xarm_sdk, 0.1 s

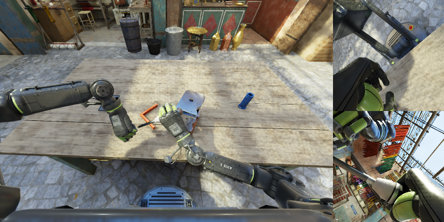R 435 12 194, 96 26 -14, -2 54 84, 0, tips 15 42 123, 21 49 125, 6 43 122, -12 47 121, -27 46 108. L 372 155 116, 34 -30 -89, 94 11 32, 5, tips 18 -33 107, 18 -61 108, 6 -44 74, -10 -40 66, -21 -39 60. Base. Head 0 50. Camera 96 -5 581, 64 0 -76, 0 -100 0
right.set_servo_cartesian([434.9, 12.2, 193.8, 99.5, 31.7, 110.0])
right.set_gripper_position(0)
right.move_thumb(15.3, 41.9, 122.7)
right.move_index(20.9, 48.8, 124.9)
right.move_middle(5.7, 43.1, 122.0)
right.move_ring(-12.3, 47.2, 121.5)
right.move_little(-27.3, 46.4, 107.9)
left.set_servo_cartesian([372.2, 155.2, 116.4, 160.4, 18.4, 90.2])
left.set_gripper_position(43)
left.move_thumb(17.6, -32.7, 106.6)
left.move_index(18.4, -61.3, 108.1)
left.move_middle(6.1, -43.7, 74.0)
left.move_ring(-10.0, -40.0, 65.8)
left.move_little(-21.0, -38.7, 59.6)
base.move(0.0, 0.0, 0.0)
head.move(0.0, 50.0)

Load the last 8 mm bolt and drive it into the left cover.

right.set_servo_cartesian([434.7, 13.5, 194.1, 99.9, 31.7, 110.2])
right.move_thumb(16.3, 65.7, 111.8)
right.move_index(18.7, 27.5, 113.8)
right.move_middle(5.3, 40.1, 120.0)
right.move_little(-28.3, 44.5, 106.7)
left.set_servo_cartesian([371.9, 156.5, 116.2, 160.4, 18.5, 90.2])
left.set_gripper_position(44)
left.move_thumb(17.7, -33.1, 106.5)
left.move_index(18.8, -61.3, 108.2)
left.move_middle(6.0, -43.8, 74.2)
left.move_ring(-10.0, -40.0, 65.7)
left.move_little(-20.8, -38.6, 59.7)
base.move(-13.6, -17.7, 0.0)
